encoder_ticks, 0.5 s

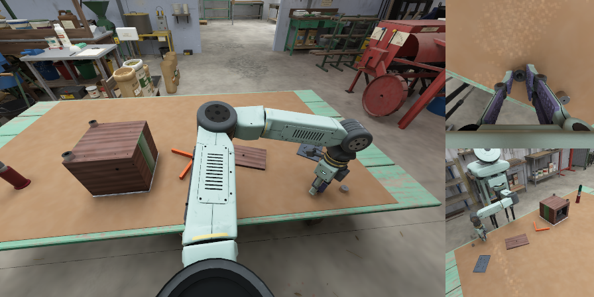R joints -1 103 95 102 78 83 -129, 552 -387 29, 0 0 -100, 49 -87 0, 24. Torso joints 579. Base. Head -6 43. Camera 238 -9 554, 73 -8 -68, -11 -99 0
2035,3215,3126,3210,2941,2992,578,24,579,0,0,2048,1979,2536

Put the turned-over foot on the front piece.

2025,3228,3110,3208,2925,3005,587,0,579,0,0,2048,1979,2536
